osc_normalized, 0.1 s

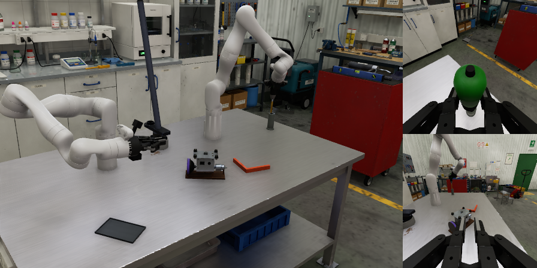R 449 -300 252, 0 100 -9, 100 0 0, 16. L 160 712 275, -60 56 -57, 68 73 0, 34. Camera 1560 -1043 804, -71 61 -36, 64 77 4

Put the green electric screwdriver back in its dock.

[0.000, 0.000, 0.000, 0.000, 0.000, 0.000, 0.63, 0.003, 0.002, -0.126, 0.000, 0.000, 0.000, 0.99]
